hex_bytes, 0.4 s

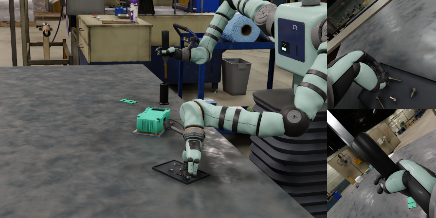R -18 328 2052, -77 0 -64, -64 0 77, 0, tips 13 48 97, 19 40 103, 3 27 99. L 79 565 1260, -20 98 -8, -22 3 97, 0, tips 15 -34 91, 16 -45 93, 5 -36 62. Base. Camera 566, 1 27 96, 100 -3 0

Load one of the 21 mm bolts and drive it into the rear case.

800800800800800800FFF800800800800800800800800800800800800800800800FFF80C7BD7E580D8327E68018017DA800800800
